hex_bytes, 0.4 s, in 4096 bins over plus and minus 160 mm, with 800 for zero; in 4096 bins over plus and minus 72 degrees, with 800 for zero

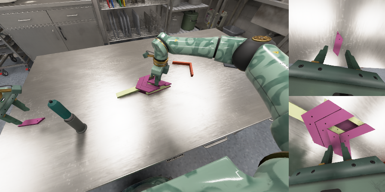R 75 439 448, 0 100 0, 41 0 91, 27. L -533 431 230, 0 100 0, 18 -1 -98, 56. Base. Head -18 52. Camera 494, 0 79 62, 100 0 0

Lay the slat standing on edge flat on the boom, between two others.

800800800800800800FFF7D78118258008008007DB800800800800800
